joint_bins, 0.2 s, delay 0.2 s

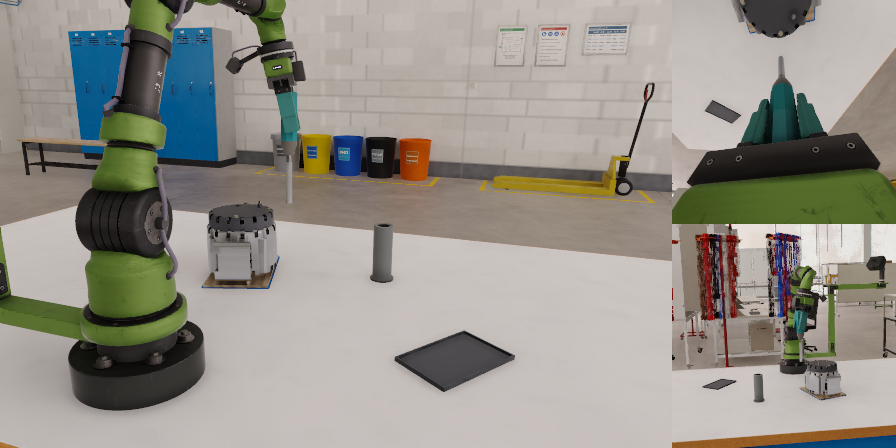R joints -7 16 -7 77 -41 102 38, 432 -36 306, 5 -20 -98, 94 35 -2, 36. Camera -504 -452 383, 91 31 -26, 33 -94 1

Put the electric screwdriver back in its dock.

157 137 136 118 136 121 98 1
